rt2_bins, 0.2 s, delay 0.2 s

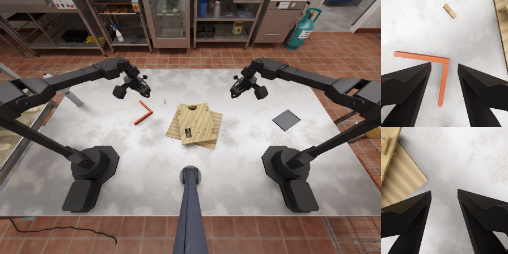R 397 -241 901, 13 11 -99, 64 -77 -1, 30. L 398 242 904, 14 -11 -98, -64 -77 0, 30. Head 0 60. Camera -93 0 1412, 50 0 -87, 0 -100 0

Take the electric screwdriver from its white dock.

0 128 128 128 128 128 128 140 134 147 121 147 129 121 139 128 128
